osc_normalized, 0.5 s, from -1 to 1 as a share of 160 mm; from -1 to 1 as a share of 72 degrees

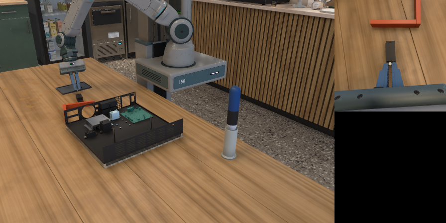R -137 -434 803, 47 -6 -88, -16 -99 -2, 6. Base. Camera 1146 -868 1304, -72 54 -43, 59 81 0

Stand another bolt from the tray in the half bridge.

[0.001, 0.003, -0.018, 0.000, 0.000, 0.000, 0.99, 0.000, 0.000, 0.000]
